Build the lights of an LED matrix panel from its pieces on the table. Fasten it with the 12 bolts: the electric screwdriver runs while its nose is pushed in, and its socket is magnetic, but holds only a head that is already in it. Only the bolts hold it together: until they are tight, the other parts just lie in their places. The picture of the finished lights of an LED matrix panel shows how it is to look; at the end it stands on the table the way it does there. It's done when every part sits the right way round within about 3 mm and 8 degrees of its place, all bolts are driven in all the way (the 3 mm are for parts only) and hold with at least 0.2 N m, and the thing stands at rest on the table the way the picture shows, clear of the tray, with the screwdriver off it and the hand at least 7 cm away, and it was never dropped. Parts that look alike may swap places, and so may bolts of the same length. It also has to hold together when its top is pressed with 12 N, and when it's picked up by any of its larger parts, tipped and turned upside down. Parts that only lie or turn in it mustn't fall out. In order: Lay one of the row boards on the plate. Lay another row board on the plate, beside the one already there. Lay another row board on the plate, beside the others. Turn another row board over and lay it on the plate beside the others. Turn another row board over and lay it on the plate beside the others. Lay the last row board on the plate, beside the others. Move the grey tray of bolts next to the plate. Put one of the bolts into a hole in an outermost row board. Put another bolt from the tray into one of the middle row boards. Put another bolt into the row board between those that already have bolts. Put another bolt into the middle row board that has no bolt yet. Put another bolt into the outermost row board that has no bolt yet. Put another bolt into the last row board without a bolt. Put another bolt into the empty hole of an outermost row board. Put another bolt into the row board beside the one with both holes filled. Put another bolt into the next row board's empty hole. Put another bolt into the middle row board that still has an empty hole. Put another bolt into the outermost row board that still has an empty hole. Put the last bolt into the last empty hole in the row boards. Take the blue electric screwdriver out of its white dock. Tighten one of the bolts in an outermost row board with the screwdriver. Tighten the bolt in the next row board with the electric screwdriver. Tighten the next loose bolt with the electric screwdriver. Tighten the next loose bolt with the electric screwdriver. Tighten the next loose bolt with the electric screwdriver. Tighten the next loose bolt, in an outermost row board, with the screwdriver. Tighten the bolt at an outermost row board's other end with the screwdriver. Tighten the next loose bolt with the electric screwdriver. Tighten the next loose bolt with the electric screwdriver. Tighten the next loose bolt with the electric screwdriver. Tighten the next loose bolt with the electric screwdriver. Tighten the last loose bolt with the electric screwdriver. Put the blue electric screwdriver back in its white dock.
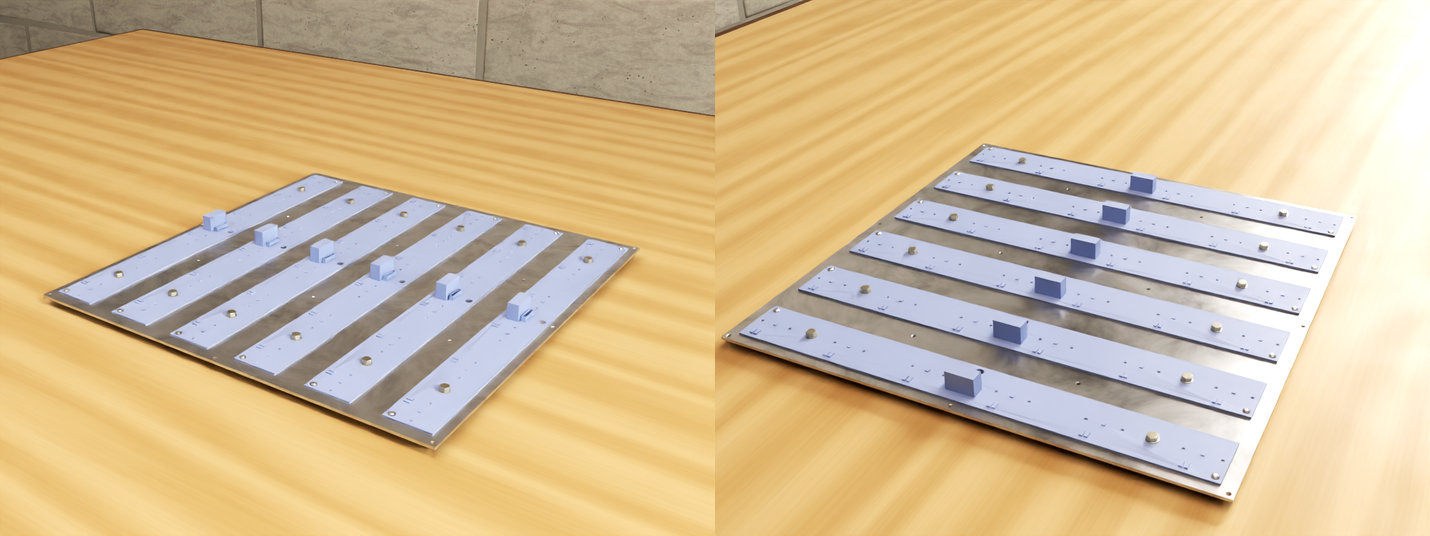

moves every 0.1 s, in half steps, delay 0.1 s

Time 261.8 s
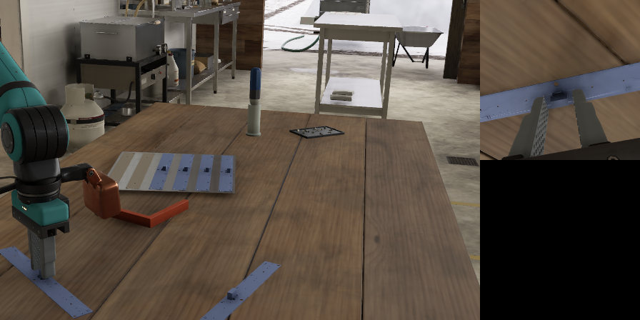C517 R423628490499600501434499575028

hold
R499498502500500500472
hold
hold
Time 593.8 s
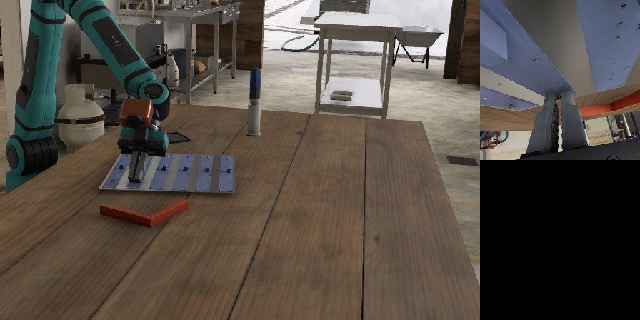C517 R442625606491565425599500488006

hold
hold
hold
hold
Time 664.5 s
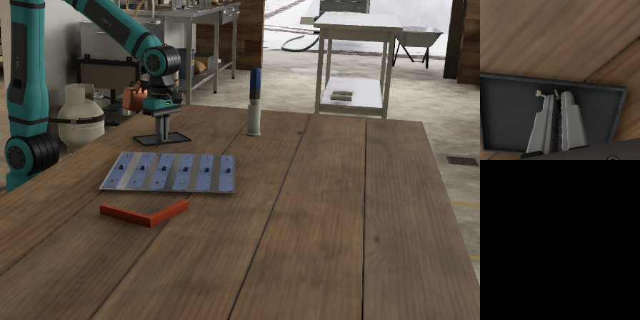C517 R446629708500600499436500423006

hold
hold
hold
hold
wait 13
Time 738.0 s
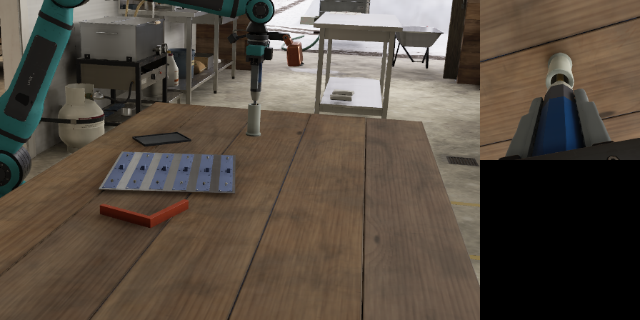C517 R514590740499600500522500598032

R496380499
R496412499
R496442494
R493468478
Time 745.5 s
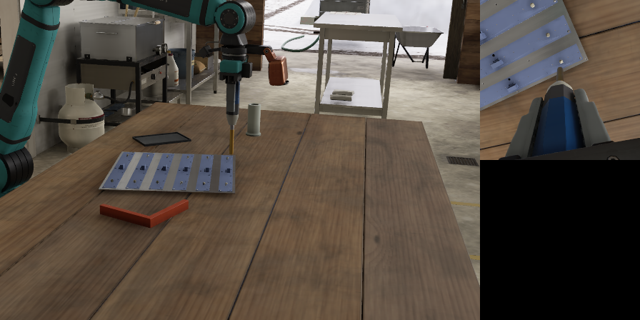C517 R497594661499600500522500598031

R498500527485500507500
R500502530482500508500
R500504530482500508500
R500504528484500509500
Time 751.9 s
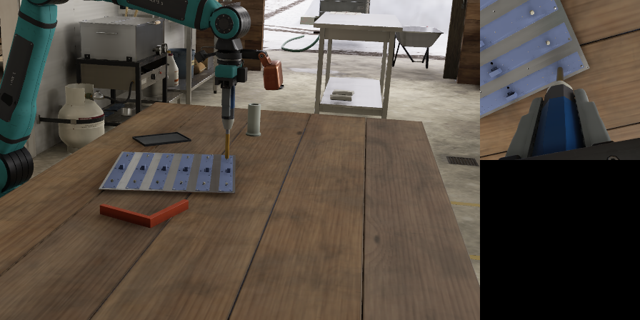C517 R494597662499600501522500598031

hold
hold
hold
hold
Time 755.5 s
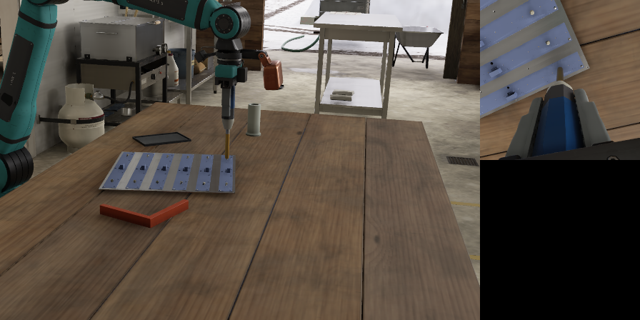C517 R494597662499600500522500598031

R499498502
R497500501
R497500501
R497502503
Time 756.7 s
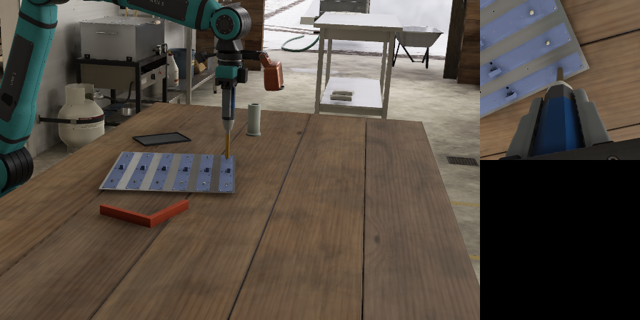C517 R494597662499600500522500598031

R495504502
hold
R495506502
R497506503
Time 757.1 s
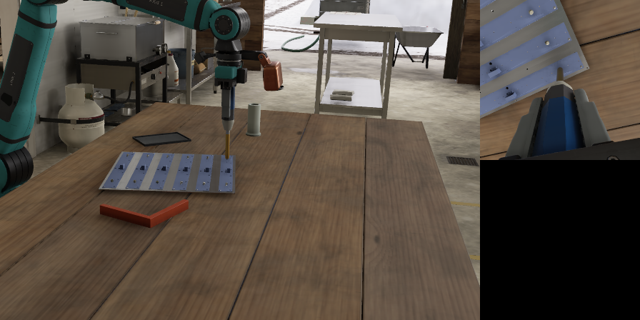C517 R494598662500600500522500598031

hold
R499506504
hold
R499506504
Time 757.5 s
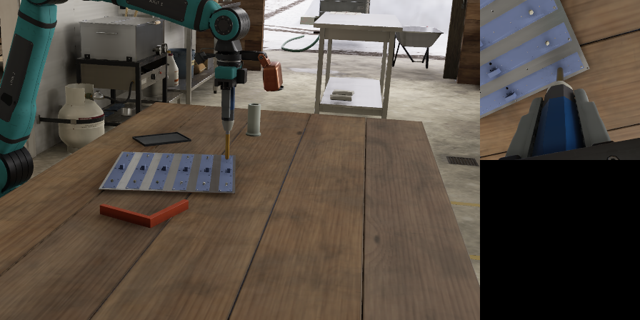C517 R494598662500600500522500598031

hold
R497508503
hold
hold
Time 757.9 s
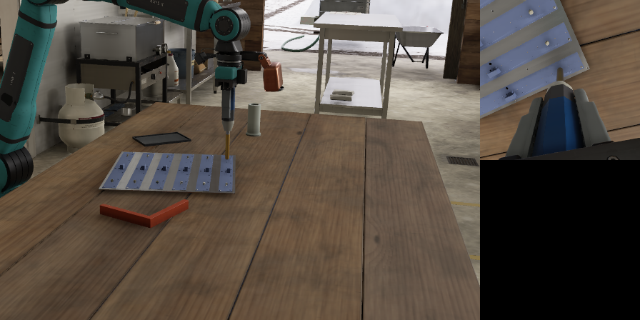C517 R494598662500600500522501598031

hold
hold
hold
hold
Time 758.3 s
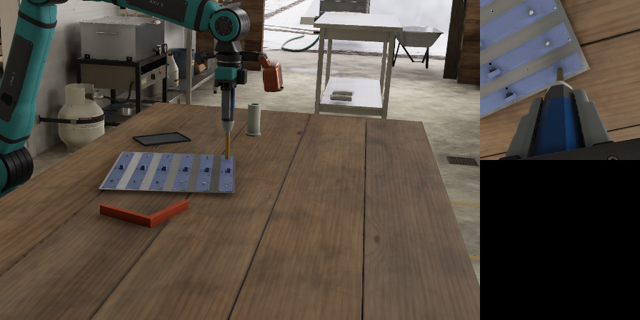C517 R494598662500600500522500598031

hold
hold
hold
hold
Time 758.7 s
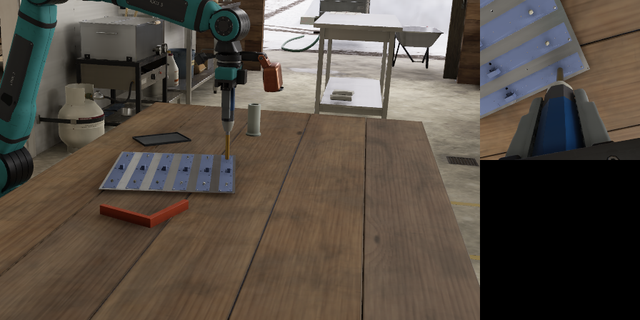C517 R494598662500600500522500598031

hold
hold
hold
hold
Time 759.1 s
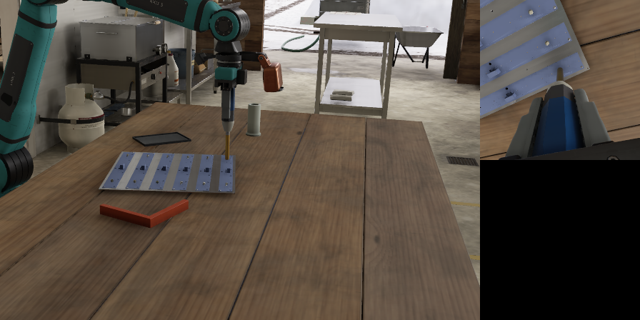C517 R494598662500600500522501598031

hold
hold
hold
hold
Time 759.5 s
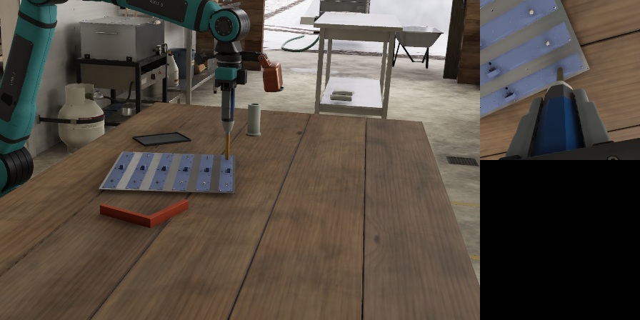C517 R494598662500600500521500598031

hold
hold
hold
hold
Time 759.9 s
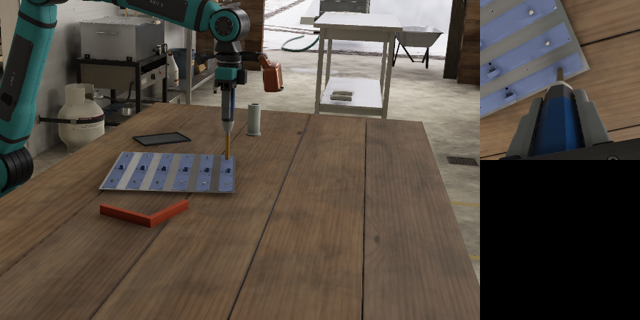C517 R494598662500600500522500598031

hold
hold
hold
hold
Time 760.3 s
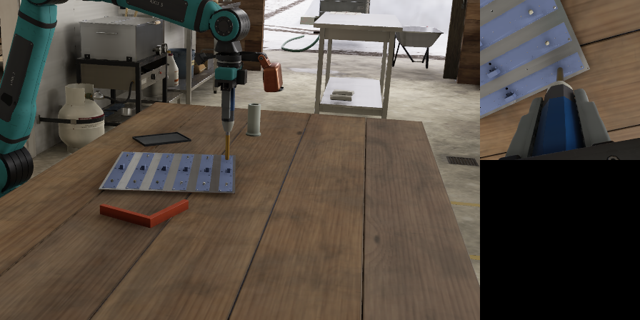C517 R494598662500600500522500598031

hold
R497500501
R499496502
R500494500
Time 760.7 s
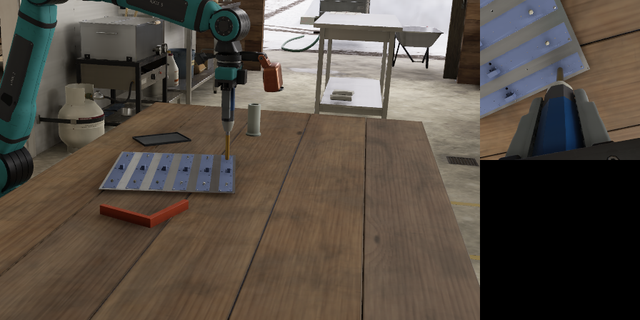C517 R494598662500600500522500598031

R500492500502500501500
R498492495507500498500
R494492487512500496500
R491494478519500494500
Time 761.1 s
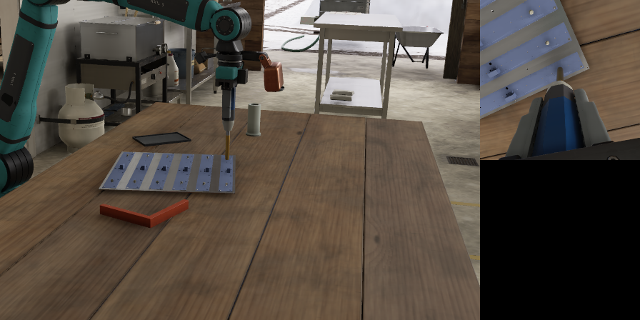C517 R494598662499600501522499598031

R490496469526500493500
R489498462533500493500
R487500459534500494500
R487500461534500494500
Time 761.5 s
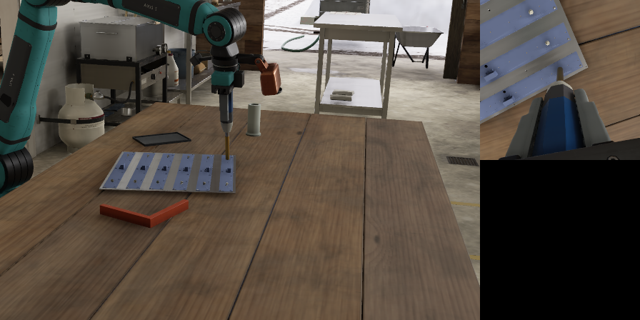C517 R493598657504598519521481596031

R487500465530500494500
R489500472527500495500
R491498479523500496500
R494494487
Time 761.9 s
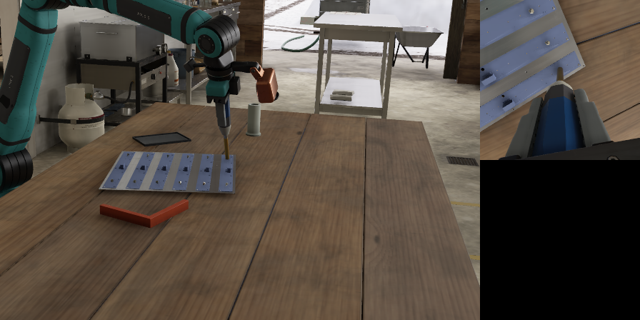C517 R492599652508593536521463591031

R496486494
R497478501499498502500
R497474503497500501500
R490470509490500503500
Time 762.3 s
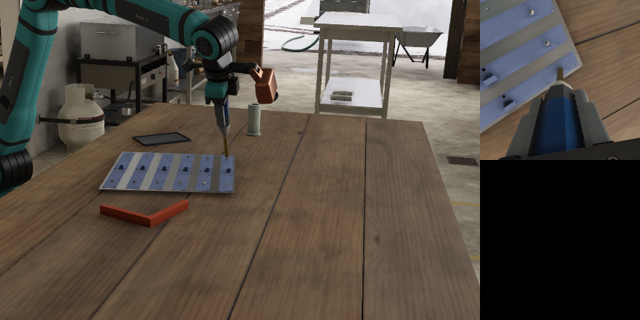C517 R492598650508591540520459589031

R483470517482500504500
R476472525473500505500
R470476534466500506500
R470482536463500508500
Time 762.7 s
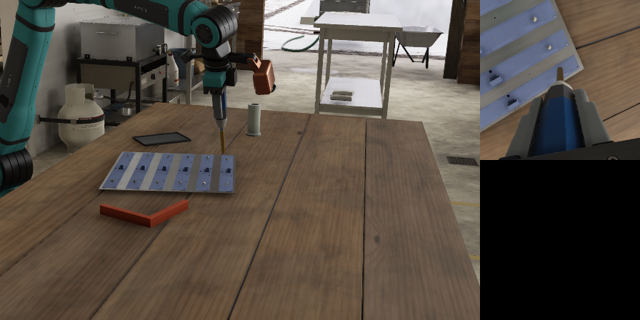C517 R490594652506594532521467592031

R469484538462500509500
R472490534465500508500
R477492532467500507500
R482494525476500506500
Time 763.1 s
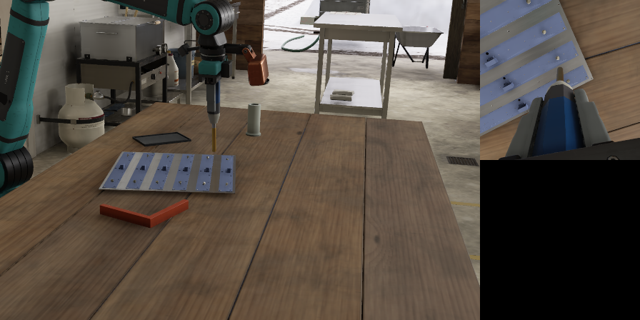C517 R484592658501599510522490597031

R489494517484498503500
R494496511
R496494505496500500500
hold
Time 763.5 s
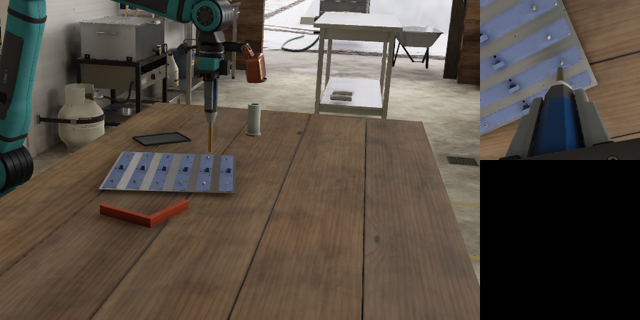C517 R483592661499600501521499598031

hold
R499494502500500500500
hold
hold
hold
R497496503
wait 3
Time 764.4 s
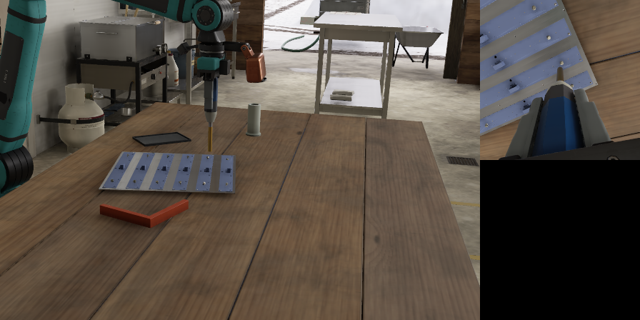C517 R483592661499600501522500598031

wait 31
R498498510494500500500
R499502521489500502500
R500504530482500502500
R499506532480500503500
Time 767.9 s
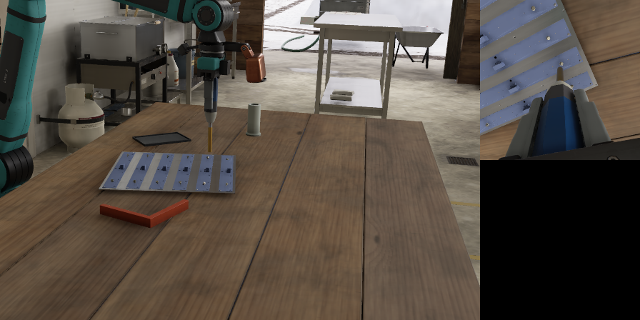C517 R483593662499600498522502598031

R496508533480500503500
R497510531482500504500
R497508525486500503500
R497508514
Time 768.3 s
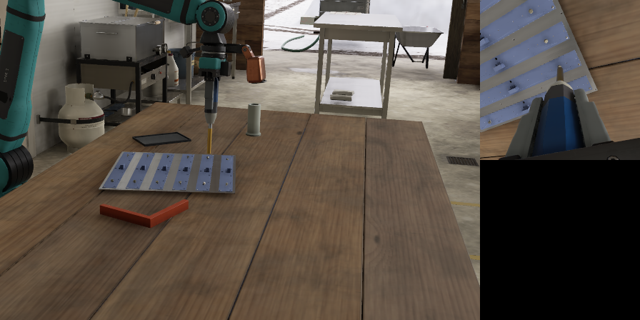C517 R483595667497599486522514597031

R499506504
R498504499
R499502497
R497500497
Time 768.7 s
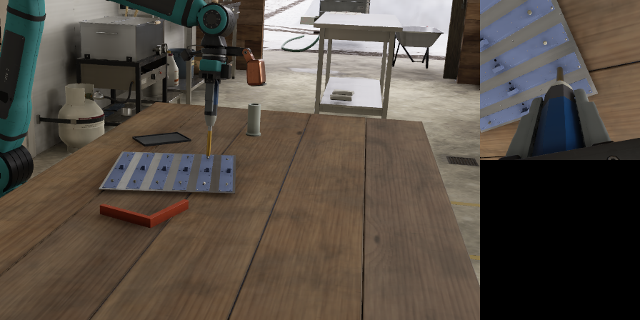C517 R483596668496599484522517596031

hold
R497498497
hold
R499500497
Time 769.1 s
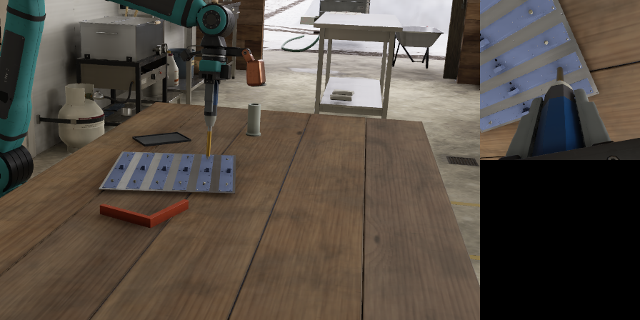C517 R483597668496599484522517596031

R499500497
hold
R496498494504500500500
R495496490510500495500
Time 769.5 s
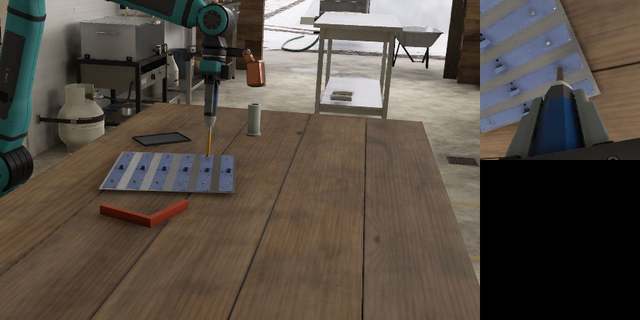C517 R482597667495599484522517596031

R496496483515500495500
R496496482519500494500
R497496480519500494500
R496496482519498494500
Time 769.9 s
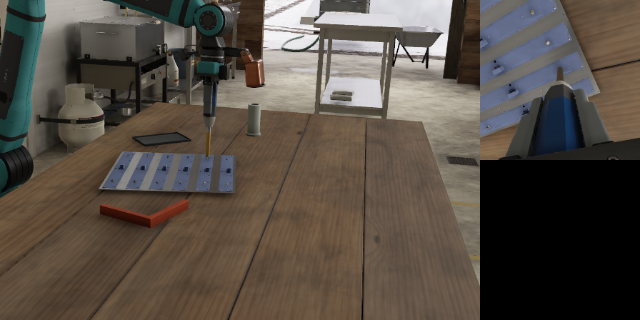C517 R482596664497600493522508597031

R497498486515498495500
hold
hold
R499498502
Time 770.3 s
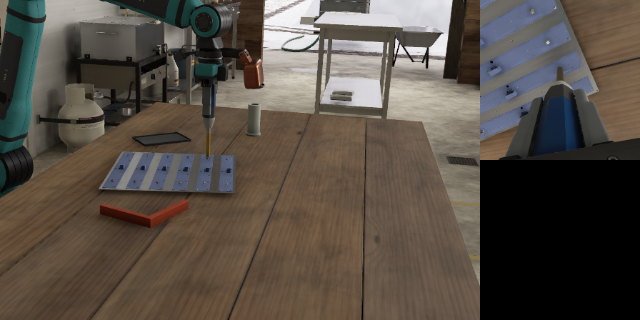C517 R482596662499600501521500598031

hold
hold
hold
hold
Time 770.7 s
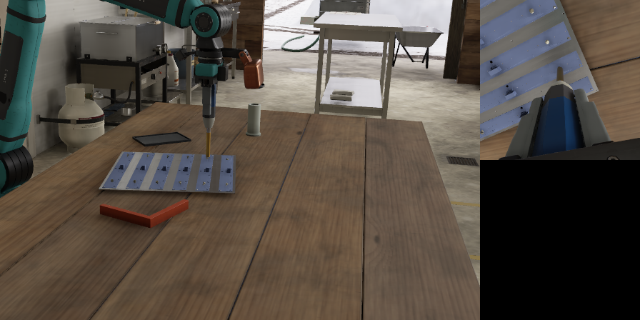C517 R482596662499600501521499598031

hold
hold
hold
hold
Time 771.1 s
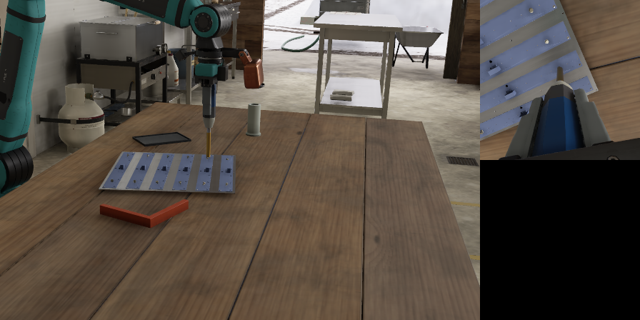C517 R482596662499600501521499598031

R496500500
R496502500
R496504500
R496506500
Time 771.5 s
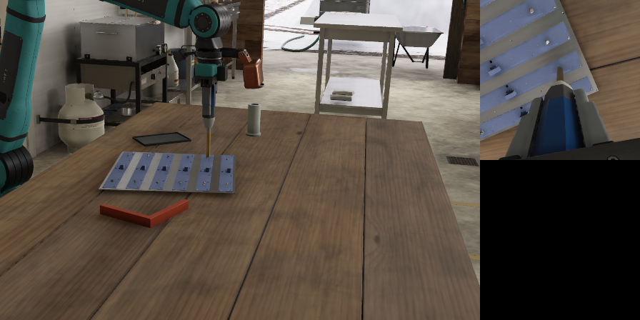C517 R482596662500600501521499598031

R497506503
hold
R498504506
R500504506
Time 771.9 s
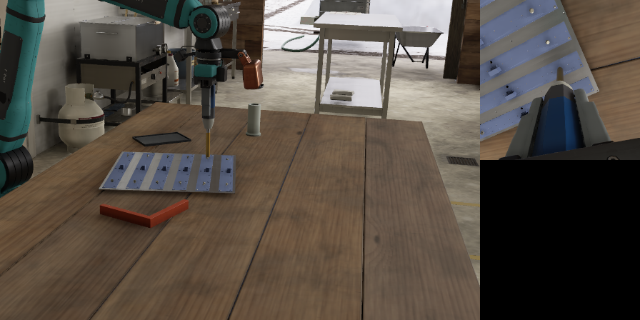C517 R481597662500600500521500598031

R500504504
R501504503
hold
R499500502
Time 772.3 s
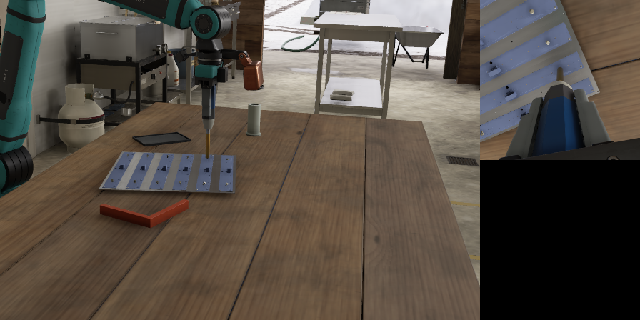C517 R481597662499600500521500598031

R499498502
R499496502
R499494502
R499494504
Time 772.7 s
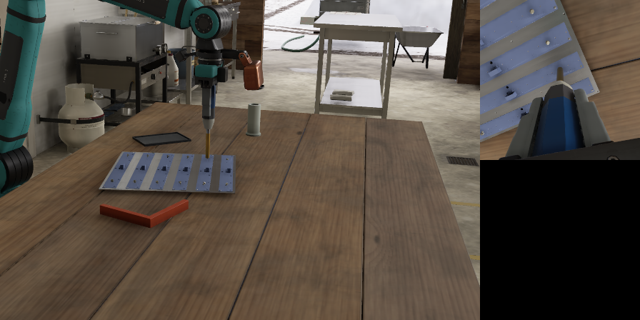C517 R481597662498600500521500598031

hold
hold
hold
hold
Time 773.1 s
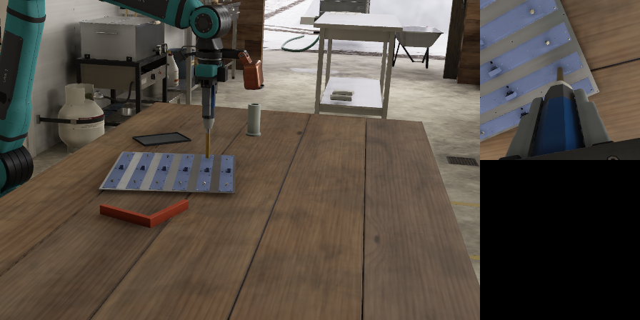C517 R481597662499600500521500598031

hold
hold
hold
hold
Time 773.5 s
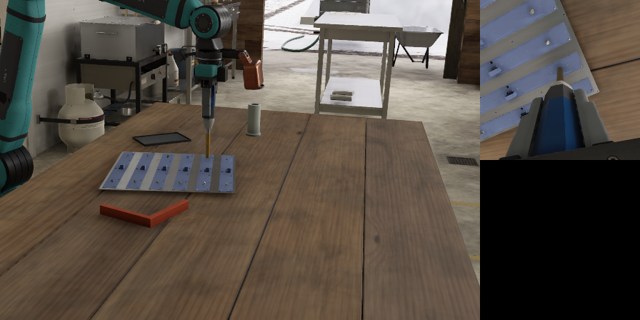C517 R481597662499600500521500598031

hold
hold
hold
hold
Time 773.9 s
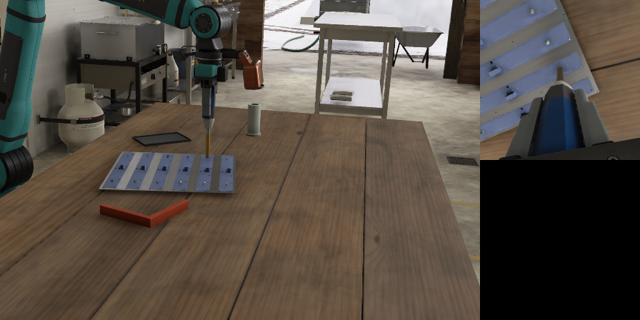C517 R481597662499600500521500598031

hold
hold
hold
hold
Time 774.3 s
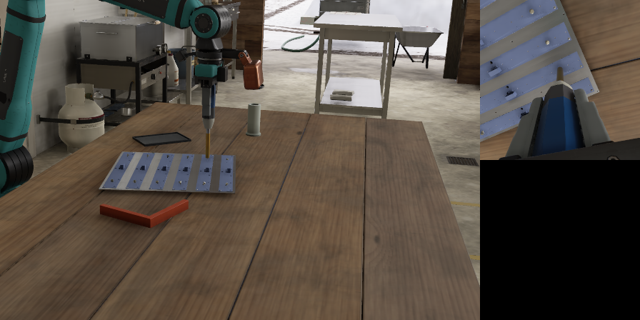C517 R481597662499600500521500598031

hold
hold
hold
hold
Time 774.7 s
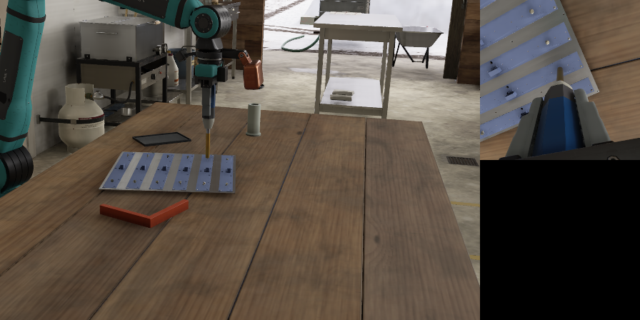C517 R481597662499600500521500598031

hold
hold
hold
hold
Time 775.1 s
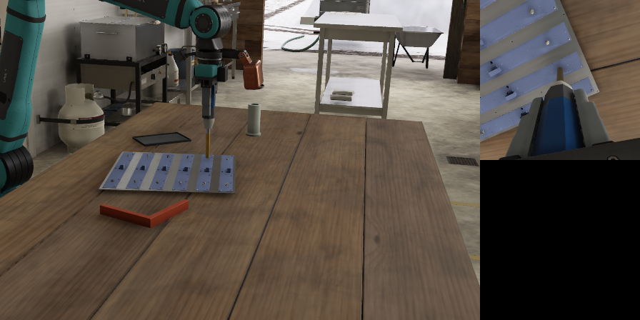C517 R481597662499600500521500598031

hold
hold
hold
hold
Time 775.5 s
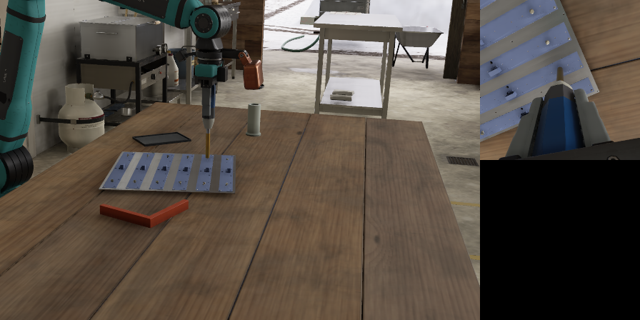C517 R481597662499600500521500598031

hold
hold
hold
hold
